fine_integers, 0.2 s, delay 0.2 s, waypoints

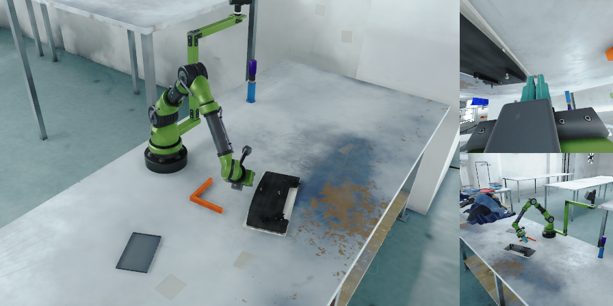R 363 22 57, -14 67 -73, -96 -27 -6, 6. Camera 996 -1009 1005, -47 68 -56, 81 58 3
36339,2191,5678,-20393,15031,7549,609

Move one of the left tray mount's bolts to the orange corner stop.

35033,-86,2268,-19622,15017,8909,551
